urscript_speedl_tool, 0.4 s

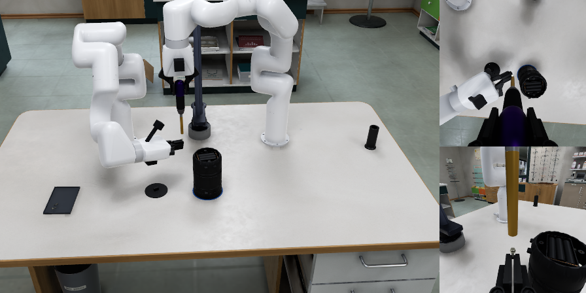R -153 935 1407, 82 18 55, 56 0 -83, 2. L -133 711 1423, 1 100 0, 99 -1 15, 35. Camera 1119, 0 56 83, 100 0 0

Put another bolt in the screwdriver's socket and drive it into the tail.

speedl(in_tool([0.000, 0.000, 0.000, 0.00, 0.00, 0.00]), a=5) # right
rq_move(255) # right
speedl(in_tool([-0.001, -0.003, 0.032, 0.00, 0.00, 0.00]), a=5) # left
rq_move(255) # left
